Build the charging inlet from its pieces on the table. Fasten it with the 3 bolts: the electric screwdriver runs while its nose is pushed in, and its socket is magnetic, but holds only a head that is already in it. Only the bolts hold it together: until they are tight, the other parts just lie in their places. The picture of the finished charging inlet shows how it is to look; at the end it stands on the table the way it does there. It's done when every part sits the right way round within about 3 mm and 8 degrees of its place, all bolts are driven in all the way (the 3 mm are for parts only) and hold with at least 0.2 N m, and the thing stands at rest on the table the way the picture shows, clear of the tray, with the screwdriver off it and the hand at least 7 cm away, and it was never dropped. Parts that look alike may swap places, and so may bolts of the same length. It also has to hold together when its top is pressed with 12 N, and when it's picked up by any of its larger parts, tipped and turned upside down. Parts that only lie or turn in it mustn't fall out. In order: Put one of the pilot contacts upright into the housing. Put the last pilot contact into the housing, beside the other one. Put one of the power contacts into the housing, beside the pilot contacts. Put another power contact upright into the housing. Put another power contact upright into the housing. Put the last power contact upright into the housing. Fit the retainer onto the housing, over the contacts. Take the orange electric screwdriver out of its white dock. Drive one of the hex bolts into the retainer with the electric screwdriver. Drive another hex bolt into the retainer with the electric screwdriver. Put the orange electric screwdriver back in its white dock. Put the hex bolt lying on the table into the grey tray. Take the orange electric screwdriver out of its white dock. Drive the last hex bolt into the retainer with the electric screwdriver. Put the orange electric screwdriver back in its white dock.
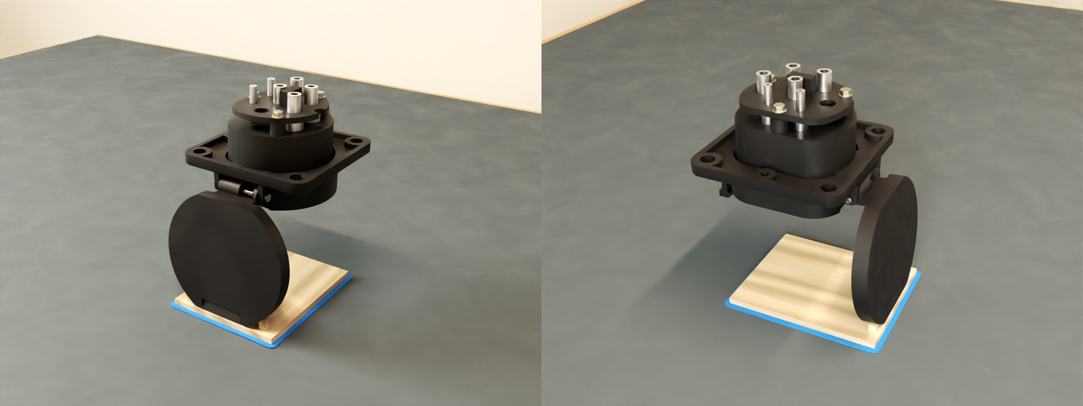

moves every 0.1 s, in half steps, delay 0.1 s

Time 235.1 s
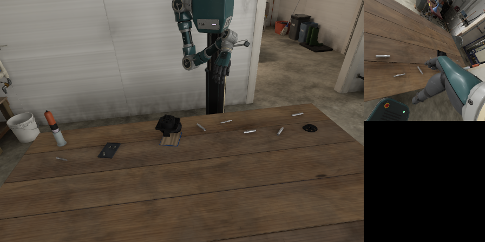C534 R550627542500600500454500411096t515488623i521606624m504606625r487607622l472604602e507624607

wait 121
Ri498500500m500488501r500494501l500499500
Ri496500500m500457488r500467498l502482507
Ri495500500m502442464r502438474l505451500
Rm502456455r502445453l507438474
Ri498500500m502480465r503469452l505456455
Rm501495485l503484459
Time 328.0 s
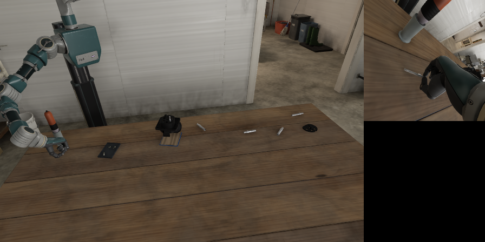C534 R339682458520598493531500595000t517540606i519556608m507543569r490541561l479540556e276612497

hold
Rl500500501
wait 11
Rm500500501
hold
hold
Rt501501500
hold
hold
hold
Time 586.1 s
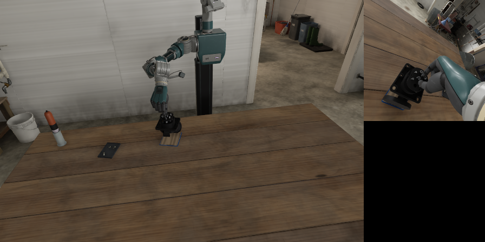C534 R469646486503600496482497402002t516534624i516556625m507545562r490543556l479542551e445623587

hold
R502500504498500500500
hold
hold
hold
hold
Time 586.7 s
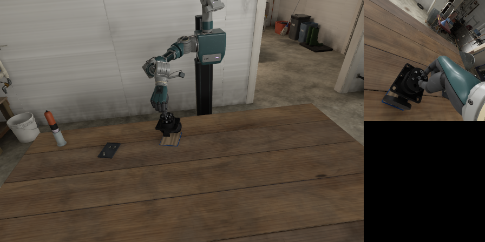C534 R469646486503600495482496402002t516534624i516556625m507545562r490543556l479542551e445624588

hold
R500500504
hold
R500500502
hold
R500500500t499509497
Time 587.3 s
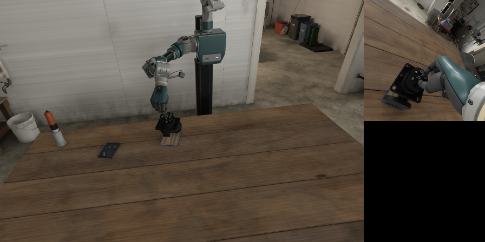C534 R468646486503600495482496402002t517534624i516556625m507545562r490543556l479542551e445624588

hold
R502500500
hold
R502500502
hold
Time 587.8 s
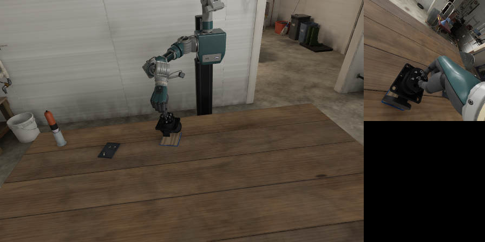C534 R468646486503600495482496402002t516534624i516556625m507545562r490543556l479542551e445624588

hold
hold
hold
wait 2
Re531552489
Rt499506498i501494498
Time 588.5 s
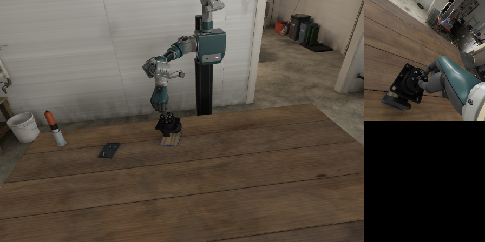C534 R468646486502600495482496402002t516534624i516556625m507545562r490543556l479542551e447627587

R502504504t500501500i500499500
Rt501499500i500501500
Rt501499500i500502500
Rt500498500i500502500
Rt500498500i500502500
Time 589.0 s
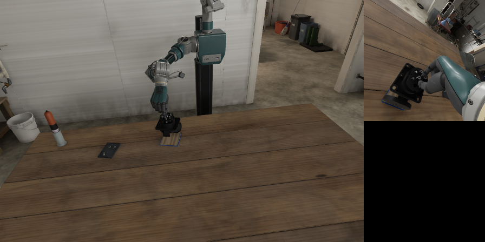C534 R468646486503600495482496402005t517532624i516558625m507545562r490543556l479542551e448630586

Rt499494500i499507500m500500502r500499502l500499502
Rt499494500i499509500m500499506r500498506l500498504
Rt499496500i499509500r500497507l500499505
Rt499499500i499504500m500500506r500498506l500499505
R504496502t499501500i500500501m500500506r500500505l500499505
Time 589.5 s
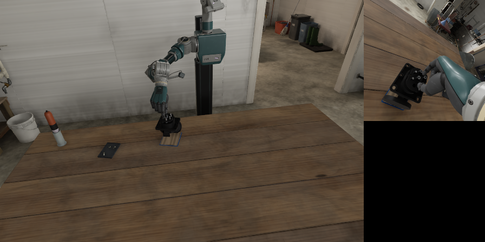C534 R468646486503600495482496402016t516526624i515568625m507544569r490540563l479540556e448630586

R504494502
R504492502
R504490502m499500502r500500501
R504488502
R502486504
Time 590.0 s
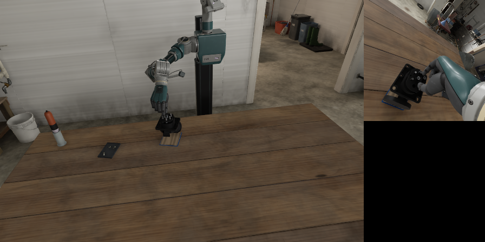C534 R469645486503600495482496402014t515527624i515567626m506544574r490540566l479539559e449630586

R502486504
hold
R504494502
Rt500501500i500497499
Rt500505500i500494500
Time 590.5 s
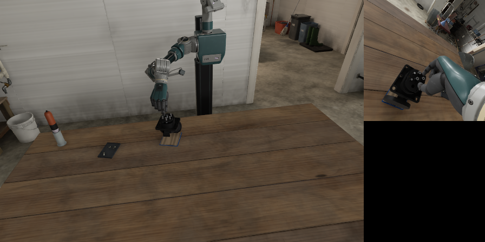C534 R469643486503600495482496402013t515527624i515567626m506544574r490540566l479539559e449629586

hold
Rt500504500i500495500
Rt500504500i501494500
Rt500504500i501494500
Rt500504500i501494500
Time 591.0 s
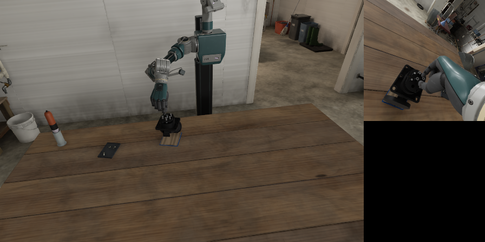C534 R469643486503600495482496402002t515534624i516558626m506544574r490540566l479539559e449629586

Rt500504500i501494500
Rt500504500i501495499
Rt500504500i500496499
Rt500504500
Rt500505500
